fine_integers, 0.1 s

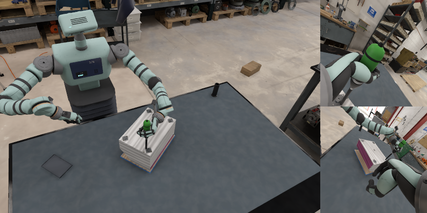R 467 -148 296, -18 8 -98, 36 93 1, 4, tips 15 27 91, 15 52 91, 6 37 62. L 670 124 317, -9 -97 -22, -100 7 6, 0, tips 13 -34 103, 17 -39 104, 4 -37 101. Base. Camera 1314 -112 1151, -64 34 -69, 42 90 5
46713,-14838,29565,-5387,-28927,-723,437,1451,2734,9085,1510,5189,9119,561,3673,6191,66998,12381,31708,13372,-13717,9940,0,1273,-3416,10266,1740,-3939,10374,393,-3720,10127,0,0,0

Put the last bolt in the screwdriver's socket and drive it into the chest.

46735,-14807,29574,-5385,-28925,-734,431,1457,2741,9086,1509,5187,9112,560,3678,6207,67034,12380,31377,13354,-13690,9946,0,1918,-5256,9450,1540,-1944,9202,401,-3614,10067,1,-12,0
